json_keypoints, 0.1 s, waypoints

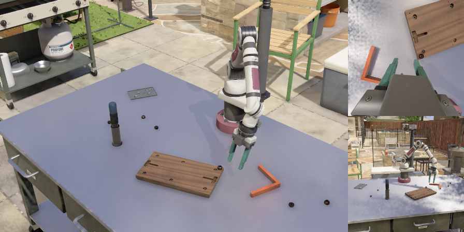R 310 259 87, 18 -15 -97, -1 -99 15, 44. Camera 1370 1070 1114, -58 -63 -52, -72 69 -3
{"arm": {"points": [288.2, 276.2, 203.9, 310.5, 290.5, 82.5, 310.0, 226.9, 92.0]}}

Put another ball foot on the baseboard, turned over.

{"arm": {"points": [264.9, 323.5, 204.5, 289.0, 325.9, 82.7, 322.5, 275.8, 105.3]}}
